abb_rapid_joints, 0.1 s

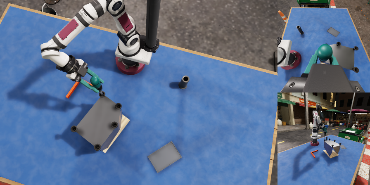R joints 37 5 105 -2 112 -160, 287 -40 334, 9 64 -76, 99 -15 0, 34. Camera 560 228 1307, -29 -10 -95, -29 96 -1
MoveAbsJ [36.5,5.0,105.0,-1.6,111.9,-160.2], vmax, fine, tool0;
g_MoveTo 34.3;

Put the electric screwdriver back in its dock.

MoveAbsJ [36.3,4.7,104.4,-1.9,112.6,-160.0], vmax, fine, tool0;
g_MoveTo 24.5;
